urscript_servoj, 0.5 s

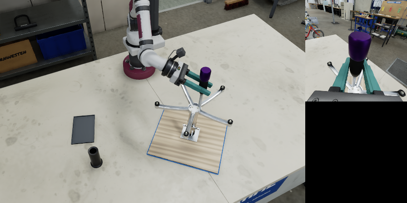R joints 17 22 114 74 67 30, 497 59 287, 64 68 -37, 73 -68 1, 31. Camera 1041 -421 1014, -59 28 -75, 43 90 0
servoj([0.2974, 0.3872, 1.9818, 1.2937, 1.1624, 0.5199])
rq_move(156)

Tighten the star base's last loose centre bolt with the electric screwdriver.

servoj([0.3080, 0.3961, 2.0057, 1.3026, 1.1731, 0.4792])
rq_move(255)
